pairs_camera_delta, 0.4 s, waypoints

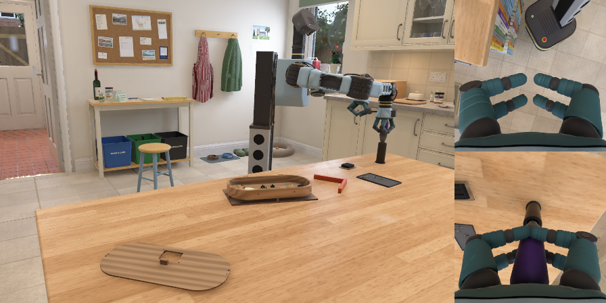R 755 -78 1713, -2 99 16, 76 -9 64, 0, tips 19 -7 105, 19 7 104, -19 11 107, -19 -11 107. L 760 -203 2069, -26 96 -1, -72 -19 67, 8, tips 19 12 109, 19 -12 109, -19 -12 109, -19 12 109. Base. Camera 1228, 2 -97 -25

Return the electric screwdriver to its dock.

R: position x=+0 y=+9 z=+3 thumb thumb_x=+0 thumb_y=+4 thumb_z=-3 index index_x=+0 index_y=-6 index_z=-4 middle middle_x=+0 middle_y=-11 middle_z=-8 ring ring_x=+0 ring_y=+11 ring_z=-9 | L: position x=+0 y=+0 z=+0 thumb thumb_x=+0 thumb_y=+0 thumb_z=+0 index index_x=+0 index_y=+0 index_z=+0 ring ring_x=+0 ring_y=+0 ring_z=+0 | base forward=+0 left=+0 turn_left=+0.0
